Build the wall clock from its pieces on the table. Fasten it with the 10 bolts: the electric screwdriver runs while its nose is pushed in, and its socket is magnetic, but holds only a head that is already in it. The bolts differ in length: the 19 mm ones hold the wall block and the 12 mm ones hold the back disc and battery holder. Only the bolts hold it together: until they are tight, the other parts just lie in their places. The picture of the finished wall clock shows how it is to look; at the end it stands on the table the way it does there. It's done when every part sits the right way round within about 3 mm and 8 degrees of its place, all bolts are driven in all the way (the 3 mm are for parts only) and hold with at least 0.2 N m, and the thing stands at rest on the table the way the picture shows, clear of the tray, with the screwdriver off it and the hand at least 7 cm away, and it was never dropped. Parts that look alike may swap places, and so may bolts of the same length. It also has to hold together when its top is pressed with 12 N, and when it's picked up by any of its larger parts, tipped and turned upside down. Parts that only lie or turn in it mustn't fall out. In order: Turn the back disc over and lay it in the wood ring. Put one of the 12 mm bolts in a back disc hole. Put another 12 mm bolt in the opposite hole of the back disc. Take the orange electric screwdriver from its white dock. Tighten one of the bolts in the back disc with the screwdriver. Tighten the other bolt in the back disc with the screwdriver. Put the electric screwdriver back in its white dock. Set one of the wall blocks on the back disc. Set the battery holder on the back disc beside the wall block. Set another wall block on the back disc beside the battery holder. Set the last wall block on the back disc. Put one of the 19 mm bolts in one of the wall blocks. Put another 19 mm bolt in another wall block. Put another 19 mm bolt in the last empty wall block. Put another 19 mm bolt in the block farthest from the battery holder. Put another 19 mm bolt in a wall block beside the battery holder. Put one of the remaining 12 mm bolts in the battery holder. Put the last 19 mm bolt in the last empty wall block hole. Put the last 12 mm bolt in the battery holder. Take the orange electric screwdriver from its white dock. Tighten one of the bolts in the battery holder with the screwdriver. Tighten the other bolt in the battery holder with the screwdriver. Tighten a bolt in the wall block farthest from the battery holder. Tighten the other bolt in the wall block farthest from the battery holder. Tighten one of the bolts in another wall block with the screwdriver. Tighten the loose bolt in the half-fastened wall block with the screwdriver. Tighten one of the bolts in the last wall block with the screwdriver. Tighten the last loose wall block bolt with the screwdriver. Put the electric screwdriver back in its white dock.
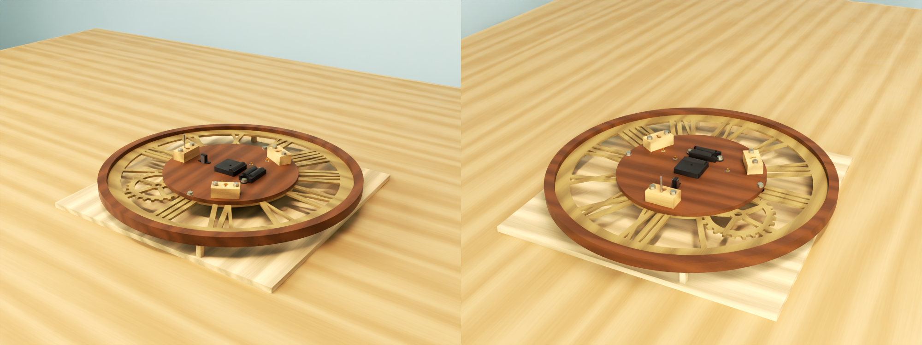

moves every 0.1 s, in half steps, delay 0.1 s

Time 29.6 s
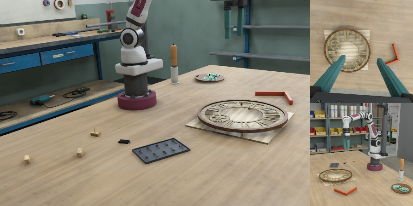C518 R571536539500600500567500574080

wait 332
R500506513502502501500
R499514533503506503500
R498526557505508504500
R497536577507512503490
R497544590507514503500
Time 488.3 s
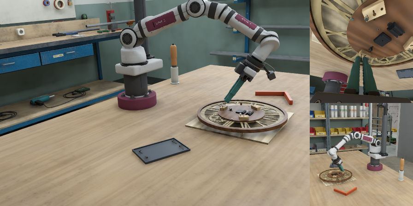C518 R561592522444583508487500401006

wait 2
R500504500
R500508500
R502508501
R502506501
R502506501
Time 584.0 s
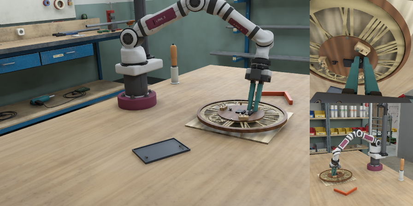C518 R581599509477593471579500439010

hold
hold
hold
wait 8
R500486500
R500466500
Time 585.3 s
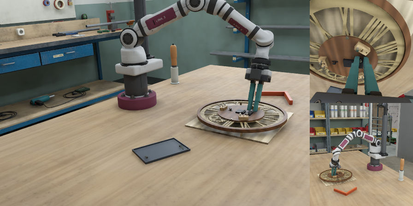C518 R581599509477593471579500439010

R488452483506492502500
R471450459510482503500
R455458441515474504500
R445470435517468504503
R439480435519466502500
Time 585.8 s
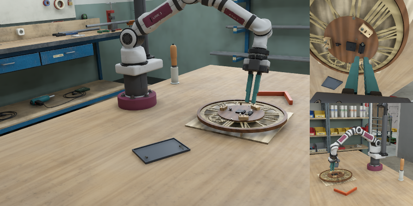C518 R575588502479594474585505448010

R438486437519466502500
R435490437516464503494
R432492440514464501500
R429496445514464501500
R426502448513464500491
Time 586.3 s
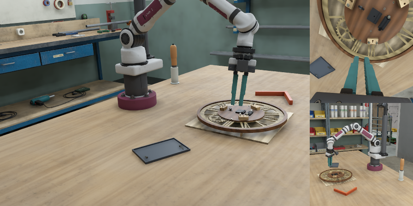C518 R559584485485598484597511479009

R425510453511464499500
R425514453511464499500
R424518454511462499500
R420524456510462498500
R417530459509462495500
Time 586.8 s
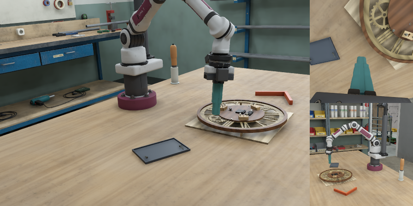C518 R539587472491599492599510514000

R415534459509462495500
R418538465507464495500
R423542471505468497500
R443540482504476498500
R465532490501484498500
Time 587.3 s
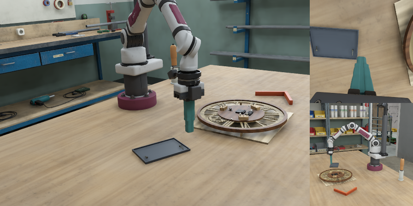C518 R518596463499600498589502545000

R484520495500492500500
hold
R500502500
hold
hold
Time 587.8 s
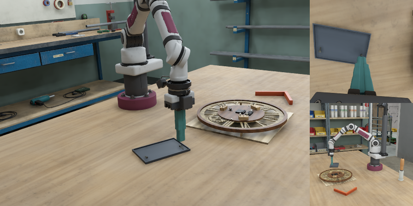C518 R513601461500600499586501552000

hold
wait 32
R499504502
R500508503
R500510503
R499508504
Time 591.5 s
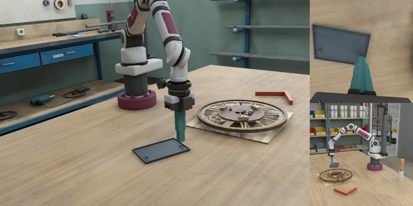C518 R513601462499600499586501552000

R499508504
R499508502
R499510502
R500510500
R500508500
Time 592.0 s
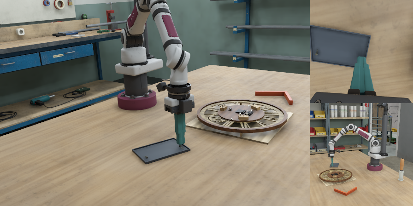C518 R513604462499600499586501552000

R500508500
R500500500
hold
hold
hold
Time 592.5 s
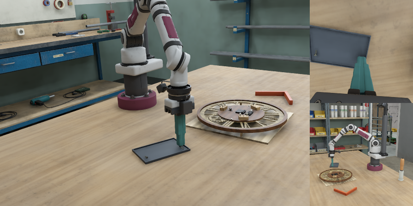C518 R513605462499600499586501552000

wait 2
R497500497
R493502497
R491502495
R491502495
R489502494
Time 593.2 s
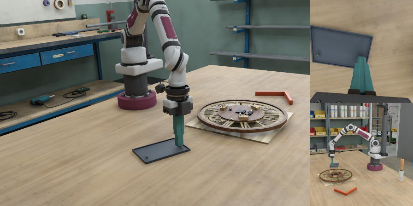C518 R511605461499600499586501552000

R489502494
hold
hold
hold
hold
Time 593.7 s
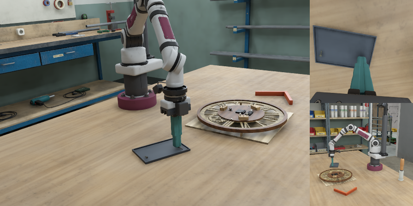C518 R510605461499600499586501552000

hold
hold
hold
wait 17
R500500500
R500488500
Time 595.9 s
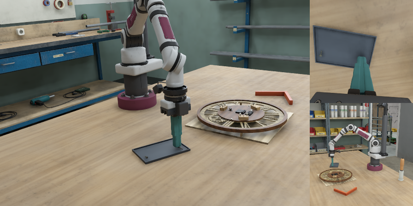C518 R510605461499600499586501552000

R498474499500500500514
R497476503494496495511
R498488509488490490500
R498504509489490491500
R499514504494494495500
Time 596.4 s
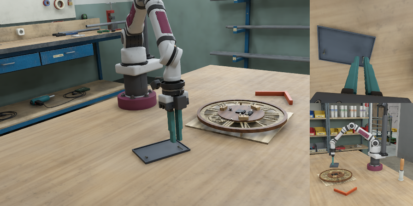C518 R509601461503600494584501554011

R500514503497496497500
hold
hold
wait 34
R500502500500502500500
R503504500
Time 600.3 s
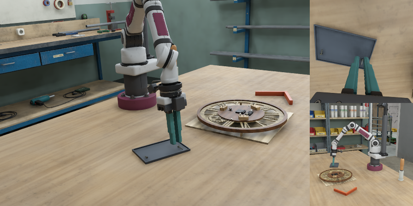C518 R509603462506599491582500557011

R504504498500504500500
R504504498500504500500
R503506500500504500500
R503508500
R502508501
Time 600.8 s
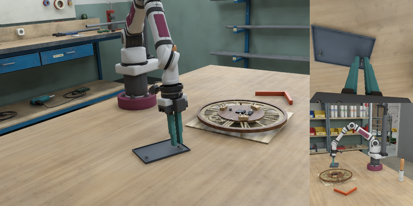C518 R510604462505599491584500555011

R500508500
R500508500
R500508500
hold
hold
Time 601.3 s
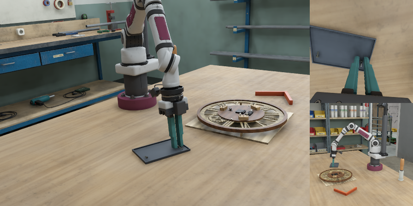C518 R510606462505599491584500554011

hold
hold
hold
R500502500500500500489
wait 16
R502492501499498502500
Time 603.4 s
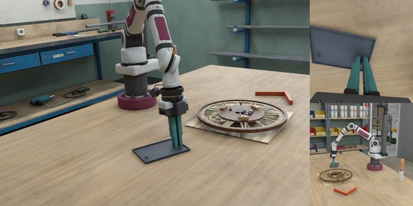C518 R510606462505599491584500554006

R505476504499496504500
R514466511498488512500
R526464519496480517500
R532468524494474523500
R534472525494472526500
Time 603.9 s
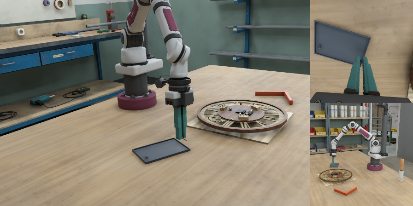C518 R514599465497599488577510563006

R534476528496472527500
R533478529494472526500
R534480528494472526500
R536480526494472526500
R536482526494472526500
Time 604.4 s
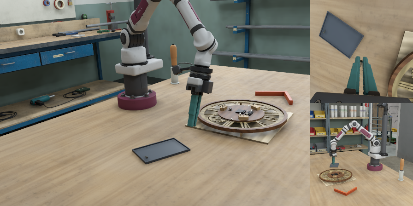C518 R523593472477595479554530579006

R534482528494472526500
R536482529494472526500
R537484527494472526500
R540486527496472527500
R540488527496472527500
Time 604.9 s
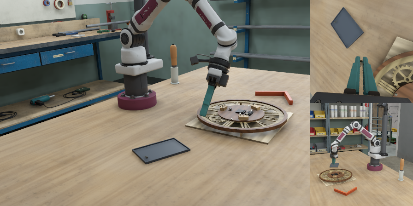C518 R533588479462586466523544587006

R538486526494472526500
R537488525494472526500
R538488523494472526500
R537490525494472526500
R540490524494472523500
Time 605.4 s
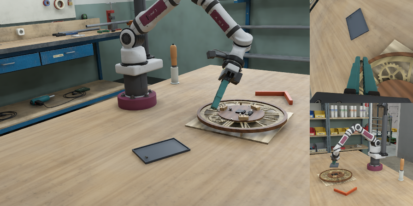C518 R543585486453573451489550586006

R540492524494472526500
R542492524494472526500
R541494525494472526500
R541494525494472526500
R540496524494472526500
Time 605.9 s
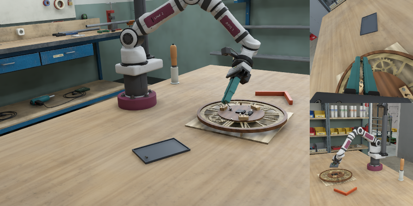C518 R554583492451559435456547576006

R540498524494472526500
R544498525493470525500
R544498525493470525500
R543498527494472526500
R543502527494472526500
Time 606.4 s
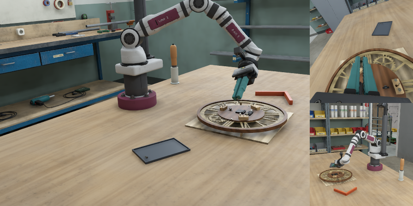C518 R565582499458544420428537558006

R545504526494472526500
R545506526494470526500
R545506526494470526500
R545508526494472526500
R545512526496472525500
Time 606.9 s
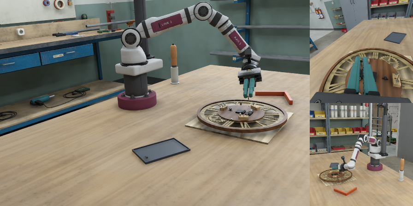C518 R577583506471530409409519536006

R543514527494472523500
R541516528494472523500
R532522521496480517500
R520524511500488510500
R510518503499494504500
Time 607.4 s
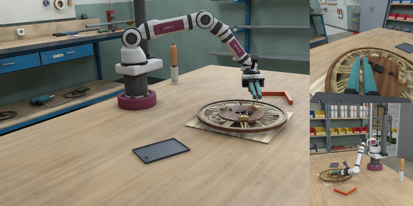C518 R587588513485522404401501515006

R504510501
hold
hold
hold
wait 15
R497502500500504497500
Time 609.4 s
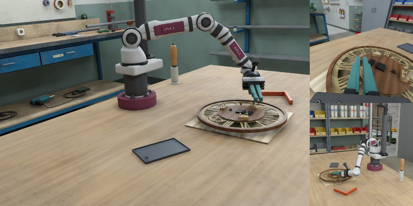C518 R588590513487522403401501513006

R497502500499508494500
R497502500499510494500
R499502502499508494500
R499502502500504497500
hold
